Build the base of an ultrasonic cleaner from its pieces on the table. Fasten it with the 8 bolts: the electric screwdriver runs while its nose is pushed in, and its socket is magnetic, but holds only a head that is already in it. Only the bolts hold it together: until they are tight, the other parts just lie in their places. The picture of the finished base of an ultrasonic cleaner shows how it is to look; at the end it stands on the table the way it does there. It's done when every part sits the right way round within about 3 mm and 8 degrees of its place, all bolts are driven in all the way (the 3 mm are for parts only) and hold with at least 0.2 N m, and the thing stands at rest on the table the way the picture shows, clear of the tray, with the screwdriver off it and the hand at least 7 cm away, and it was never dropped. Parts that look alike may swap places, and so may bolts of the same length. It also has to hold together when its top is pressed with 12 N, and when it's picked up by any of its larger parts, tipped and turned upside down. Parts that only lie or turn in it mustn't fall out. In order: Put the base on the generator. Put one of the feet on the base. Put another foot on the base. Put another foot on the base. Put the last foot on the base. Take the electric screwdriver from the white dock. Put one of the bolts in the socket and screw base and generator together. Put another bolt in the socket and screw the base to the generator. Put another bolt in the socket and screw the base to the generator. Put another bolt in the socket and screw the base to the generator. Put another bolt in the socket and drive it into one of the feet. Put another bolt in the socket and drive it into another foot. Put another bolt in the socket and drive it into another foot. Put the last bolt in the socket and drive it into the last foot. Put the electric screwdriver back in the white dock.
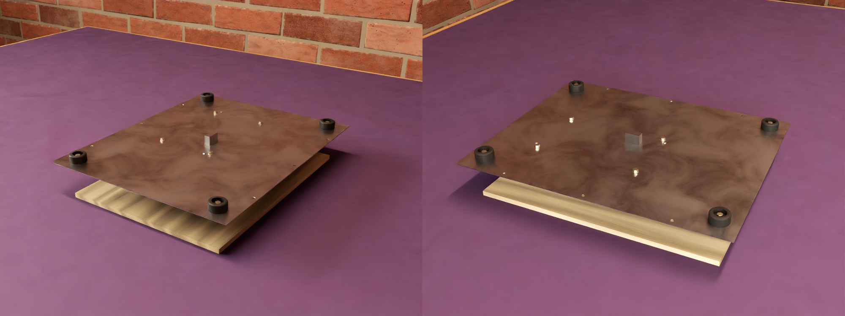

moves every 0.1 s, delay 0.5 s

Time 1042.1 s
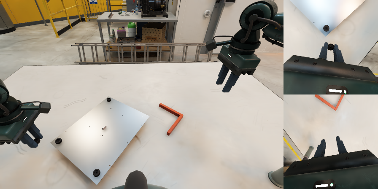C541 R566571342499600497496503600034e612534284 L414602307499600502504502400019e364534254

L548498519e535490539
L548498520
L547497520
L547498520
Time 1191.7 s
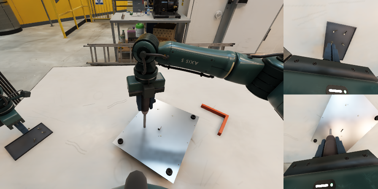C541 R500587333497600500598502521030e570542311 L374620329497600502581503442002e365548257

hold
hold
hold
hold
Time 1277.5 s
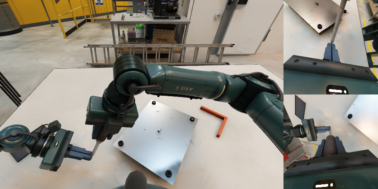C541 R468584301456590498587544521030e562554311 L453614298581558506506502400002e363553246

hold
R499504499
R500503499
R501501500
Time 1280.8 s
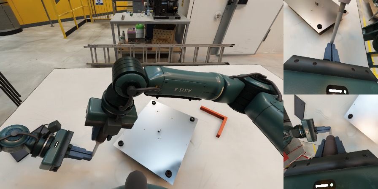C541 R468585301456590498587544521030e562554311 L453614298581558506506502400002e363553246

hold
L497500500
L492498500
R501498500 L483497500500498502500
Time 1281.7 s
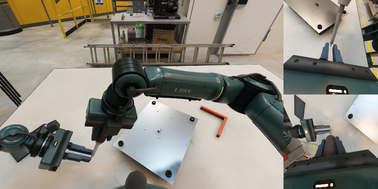C541 R468585301456590498587544521030e562554311 L451613298581558506507502400014e362551244

R553497488501500487500 L471503507492475514500
R553497487501500486500 L479504509490475514500
R553495487500500486500 L484504510489474514500
R553496487500500486500 L485504511488473513500
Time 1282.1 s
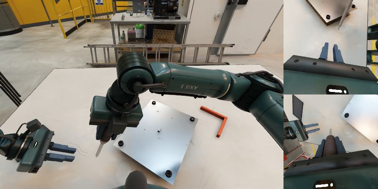C541 R476582300461592498590538521030e568550311 L434612299569569522529501404017e361542230

R549500488500500487500 L486502511488473512500
R538505491500500490500e523487489 L486502510487474510500
R526509494500500493500e518487491 L487502508486474509500
R512511497 L488502507485473508500
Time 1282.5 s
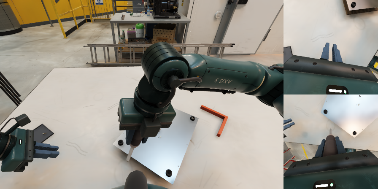C541 R498579294479598500596520521030e580544308 L423612302542585532561500421012e361540228

R504510498 L488503507485473506500
L488503508487472504500
L489502508489472503500
L489501509492471502500
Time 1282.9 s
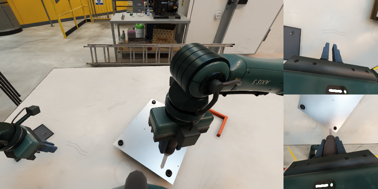C541 R517581290495600500598505521030e590541303 L417614308515595526587500451012e361546238

L489501511495470501500e503501513
L490502511497469500500
L490502511498469499500
L489502511498469499500
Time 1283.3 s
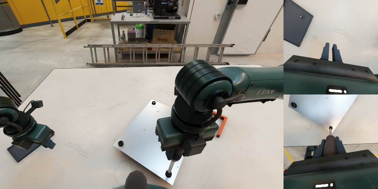C541 R519585289497600500598503521030e590542303 L412616312500600509599501490012e363551249

L489502511499469500500
L489501512500469501500
L489501512500469500500
L489501512500469500500
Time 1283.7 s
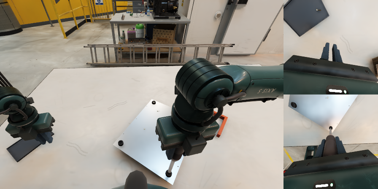C541 R519584289497600500598503521030e590542303 L407616318498600501594502535012e364551253

L489501512500469500500
L489501512500470500500
L489502512500469500500
L489502512500469501500
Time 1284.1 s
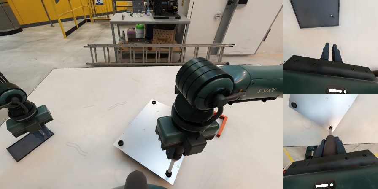C541 R519584289497600500598503521030e590542303 L401617324498600498568502573012e365553256

L489501513500469501500
L489501513501469500500e503499507
L490502512501470500500
L491506510500474500500
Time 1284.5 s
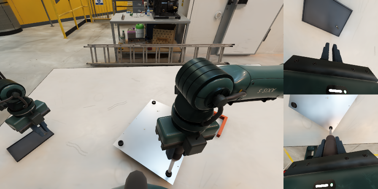C541 R519584289497600500598503521030e590542303 L395617329500600497528502596012e366554258

R500500500 L493510507500481500500
L496512504500490500500
L499511501
L500507500
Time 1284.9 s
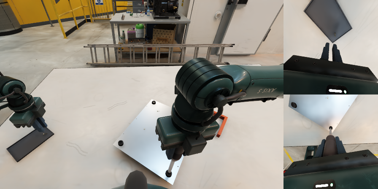C541 R519584289497600500598503521030e590542303 L389618334501600498481502598012e368555261

hold
hold
hold
hold
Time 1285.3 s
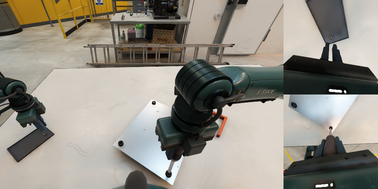C541 R519585289497600500598503521030e590542303 L387623337502600498459503591012e369557263

hold
hold
hold
hold
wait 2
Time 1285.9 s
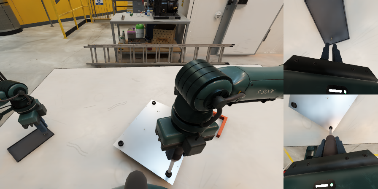C541 R519585289497600500598503521030e590542303 L387624336502600498459503591012e369557263

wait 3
R500500500
R500502500
R500503500
R501503500
R501504500
R500504500
R499503500
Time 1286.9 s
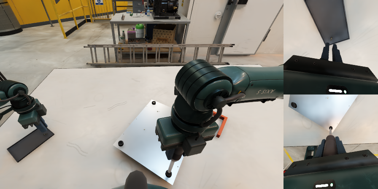C541 R519585289497600500598503521030e590543303 L387624336501600498459503591012e369557263

R499502500
R500501500
R500501500
hold
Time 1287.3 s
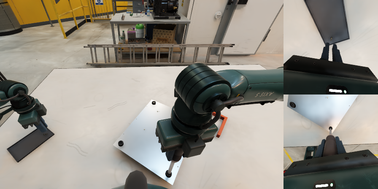C541 R519587289497600500598503521030e591544303 L387624337501600498459503591012e369557263

R500501500
hold
hold
R500500500
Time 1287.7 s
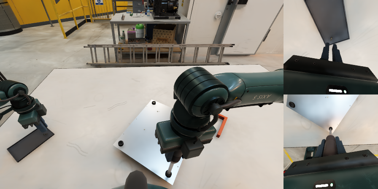C541 R519588289497600500598503521030e591544303 L387624336502600498459503591012e369557263

R500501499
hold
hold
hold
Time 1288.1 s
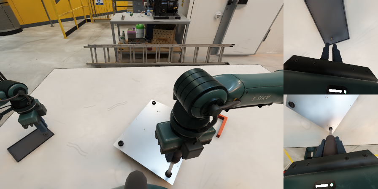C541 R519589289497600500598503521030e591545303 L387624337502600498459503591012e369557263

hold
hold
hold
hold
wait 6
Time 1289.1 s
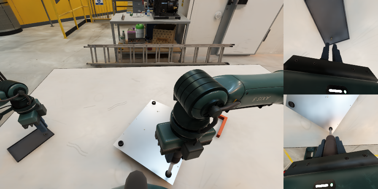C541 R519589289497600500598503521030e591545303 L387624337502600498459503591012e369557263

Re495522501
Le499499500
hold
L500499500
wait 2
